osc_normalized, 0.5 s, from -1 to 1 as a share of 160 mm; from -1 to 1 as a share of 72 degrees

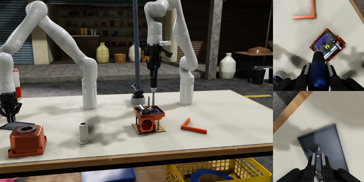R 321 -731 51, 1 0 -100, -74 67 0, 10. L 400 16 292, -1 0 -100, 76 -64 -1, 32. Camera 1592 -265 513, -96 15 -25, 16 99 0

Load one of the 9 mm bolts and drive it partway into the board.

[0.000, 0.000, 0.000, 0.000, 0.000, 0.000, 0.77, 0.002, 0.000, -0.079, 0.000, 0.000, 0.000, 0.48]
